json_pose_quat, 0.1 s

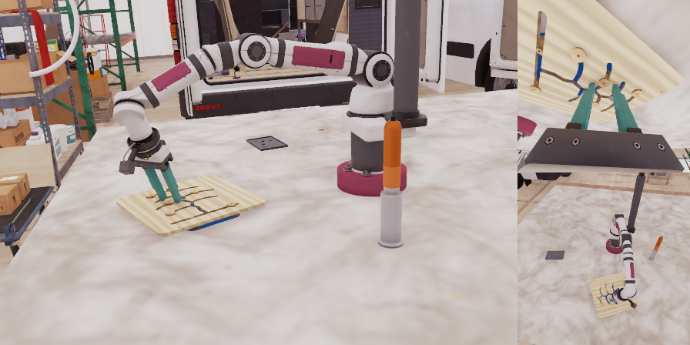R 498 31 41, -22 -31 -93, 81 -59 0, 32. Camera 439 1155 443, -13 -94 -31, -99 15 -6
{"arm": {"position": [0.498, 0.031, 0.041], "rotation": [0.089, 0.876, 0.443, -0.170], "gripper": 0.032}}

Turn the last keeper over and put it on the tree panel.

{"arm": {"position": [0.488, 0.019, 0.050]}}
